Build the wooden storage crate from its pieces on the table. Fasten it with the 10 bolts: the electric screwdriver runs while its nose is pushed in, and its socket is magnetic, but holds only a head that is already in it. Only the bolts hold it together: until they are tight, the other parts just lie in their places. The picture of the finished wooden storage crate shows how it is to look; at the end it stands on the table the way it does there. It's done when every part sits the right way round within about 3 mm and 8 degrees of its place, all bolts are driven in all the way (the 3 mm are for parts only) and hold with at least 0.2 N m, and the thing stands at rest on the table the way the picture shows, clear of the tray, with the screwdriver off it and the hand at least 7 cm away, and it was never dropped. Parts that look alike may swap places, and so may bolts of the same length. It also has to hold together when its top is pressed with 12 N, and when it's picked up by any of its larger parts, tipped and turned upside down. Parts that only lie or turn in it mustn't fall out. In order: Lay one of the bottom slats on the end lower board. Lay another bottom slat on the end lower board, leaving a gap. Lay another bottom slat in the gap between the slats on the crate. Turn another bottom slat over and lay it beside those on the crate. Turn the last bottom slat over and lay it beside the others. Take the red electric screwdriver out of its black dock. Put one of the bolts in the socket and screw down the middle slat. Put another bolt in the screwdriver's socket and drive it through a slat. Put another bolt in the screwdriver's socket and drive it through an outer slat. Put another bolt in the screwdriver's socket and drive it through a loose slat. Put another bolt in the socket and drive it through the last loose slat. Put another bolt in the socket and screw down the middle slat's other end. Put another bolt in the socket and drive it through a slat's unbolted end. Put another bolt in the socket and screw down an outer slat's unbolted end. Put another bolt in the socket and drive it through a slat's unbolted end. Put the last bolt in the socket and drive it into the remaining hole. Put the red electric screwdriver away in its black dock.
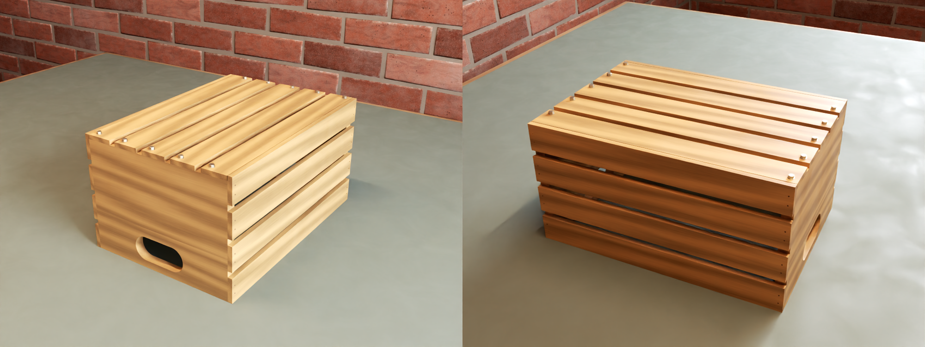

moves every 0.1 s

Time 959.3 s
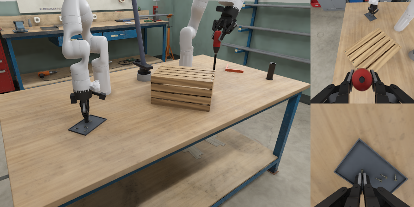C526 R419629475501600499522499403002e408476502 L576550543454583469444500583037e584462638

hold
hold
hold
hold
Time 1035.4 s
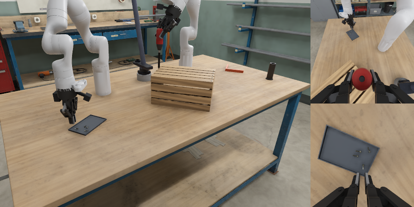C526 R408621460501600500495500400011e400476504 L502548550448580470450500587037e562457646

hold
L498499499500500499500
hold
hold
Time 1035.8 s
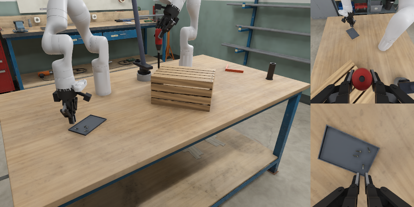C526 R408621460501600500495500400011e400476504 L501548549450582471450501587037e562458644

hold
hold
hold
L500504500
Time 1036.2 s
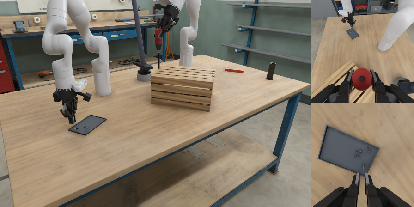C526 R408621460501600500495500400011e400476504 L501548549450582471450501587037e562458644

L500507500
L500506500
L500504500
hold
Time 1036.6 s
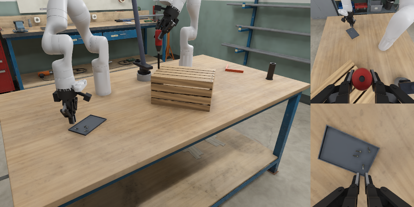C526 R408621460501600500495500400011e400476504 L501550549450582471450501587037e563458644

hold
hold
hold
hold
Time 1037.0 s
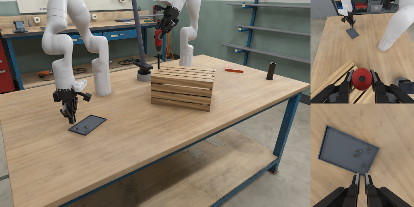C526 R408621460501600500495500400011e400476504 L501550549450582471450501587037e563458644

L501505500
L500506500
hold
hold
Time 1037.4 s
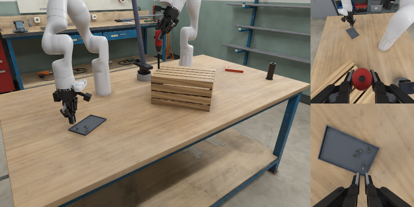C526 R408621460501600500495500400011e400476504 L501550549450582471450501587037e563458644

L501505500
L501506500
hold
hold
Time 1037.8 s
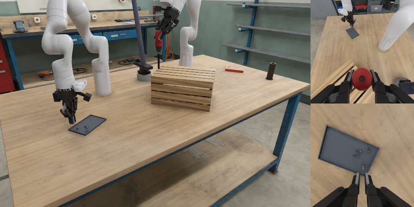C526 R408621460501600500495500400011e400476504 L501550549450582471450500587037e563458643

L500506500
hold
L500506500
hold
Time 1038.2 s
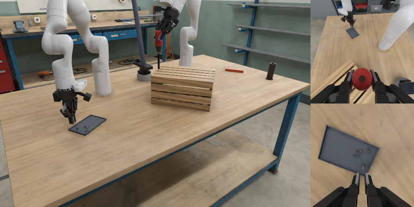C526 R408621460501600500495500400011e400476504 L501551549450582471450500587037e563458643

hold
L500507500
hold
hold
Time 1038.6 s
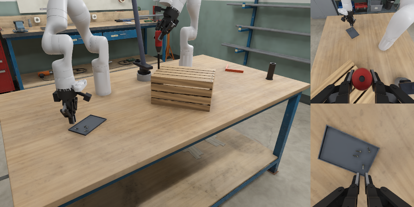C526 R408621460501600500495500400011e400476504 L501551549450582471450500587037e563458643

hold
hold
hold
hold
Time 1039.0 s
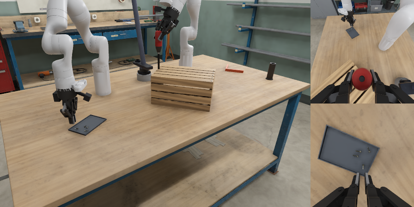C526 R408621460501600500495500400011e400476504 L501551549450582471450500587037e563458643

hold
hold
hold
hold
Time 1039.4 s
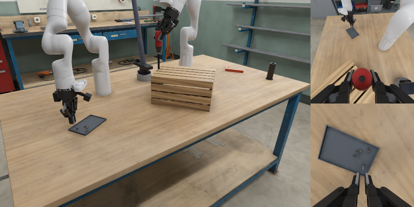C526 R408621460501600500495500400011e400476504 L501551549450582471450500586037e563458643

hold
hold
hold
hold
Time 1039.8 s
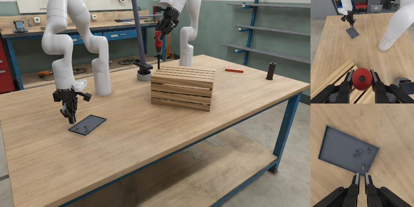C526 R408621460501600500495500400011e400476504 L501551549450582471450500587037e563458643

hold
hold
hold
hold
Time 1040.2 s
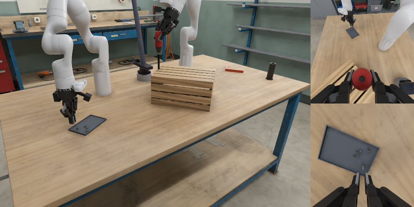C526 R408621460501600500495500400011e400476504 L501551549450582471450500587037e563458643

hold
L500505500
hold
hold
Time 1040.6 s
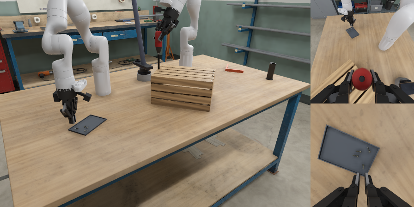C526 R408621460501600500495500400011e400476504 L501551549450582471450500586037e563458643

L500506500
hold
hold
hold
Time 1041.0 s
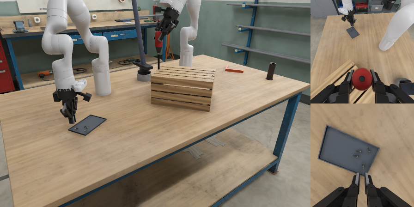C526 R408621460501600500495500400011e400476504 L501551549451582471449500586037e563458643

L500505500
hold
hold
L500506500
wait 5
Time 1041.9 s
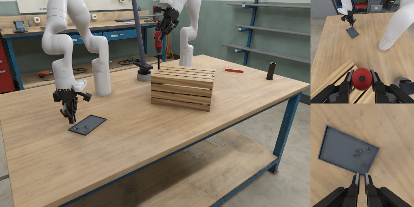C526 R408621460501600500495500400011e400476504 L501551549450582471450500586037e563458643

hold
hold
hold
hold
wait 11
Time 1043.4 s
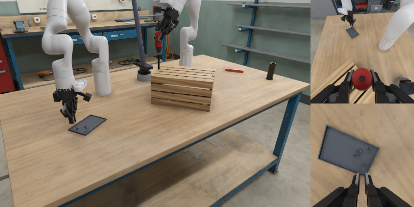C526 R408621460501600500495500400011e400476504 L501551549450582471450500587037e563458643

hold
hold
hold
L500507500
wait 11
R500501500500499500500
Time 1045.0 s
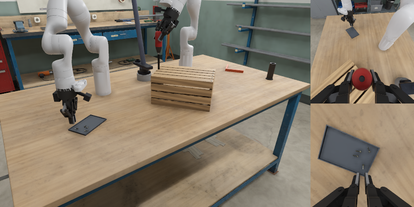C526 R408621460501600500495500400011e400476504 L501551549450582471450500587037e563458643

R502502500500498500500
R504504500500497500500
R505504499500497500500
R504504499500497500500
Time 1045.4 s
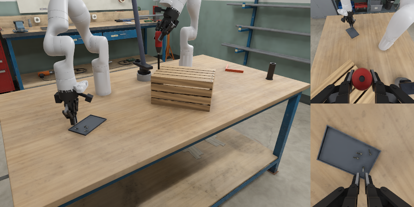C526 R410622460501600500499500400011e401477502 L501551549450582471450500587037e563458643

R504504499500497500500
R504505500500497500500
R505504500500497500500
R505504500500497500500
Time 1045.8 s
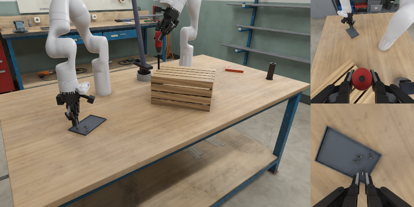C526 R412624460501600500504500400011e401478501 L501551549450582471450500587037e563458643

R505504499499497500500
R504504500500497500500
R504503499500497501500
R504503499500497500500
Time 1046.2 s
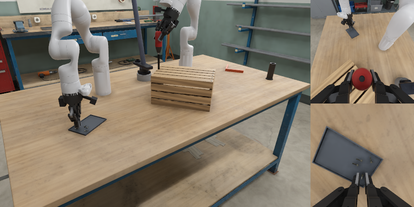C526 R413626460501600499508499400011e402479499 L501551549450582471450500587037e563458643

R504504499500497500500
R501505500
R501506500
R499506501
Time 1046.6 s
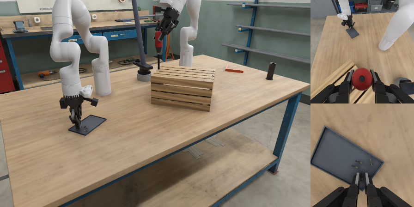C526 R414628460501600500510500401011e403480497 L501551549450582471450500587037e563458643

R501505500
R500504500
R500504500
R500500500
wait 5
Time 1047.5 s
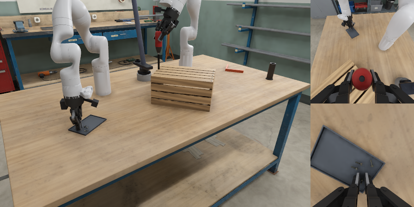C526 R414629460501600500510499401011e403481497 L501551549450582471450500587037e563458643

hold
hold
R500500500500500500489
hold
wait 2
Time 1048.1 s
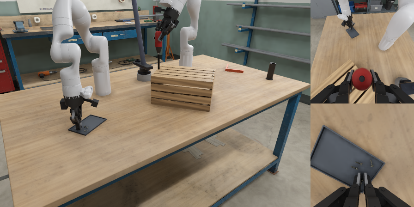C526 R414629460501600499510499401006e403481497 L501551549450582471450500587037e563458643

hold
hold
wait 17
L501506500
hold
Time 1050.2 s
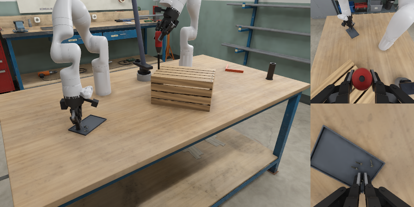C526 R414629460501600499510499401006e403481497 L501551549450582471450500587037e563458643

hold
hold
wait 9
R500499500
R500495500
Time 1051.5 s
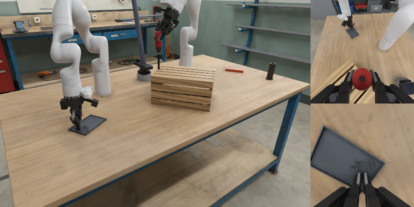C526 R414628460501600500510499401006e403481497 L501551549450582471450500587037e563458643

R501492501
R505494507
R509499514
R511500516
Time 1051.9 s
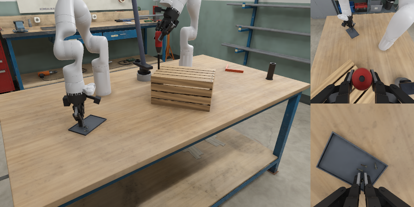C526 R417627463501600499510499401006e404479499 L501551549450582471450500587037e563458643

R510499515
R511500517
R510501518
R510500517
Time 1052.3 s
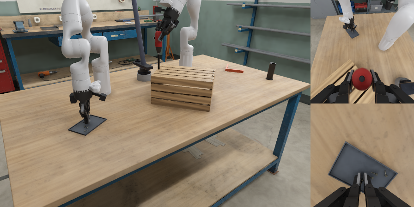C526 R421627471501600499510499401006e408476501 L501551549450582471450500587037e563458643

R509501515
R506504509
R502506503
R500505500
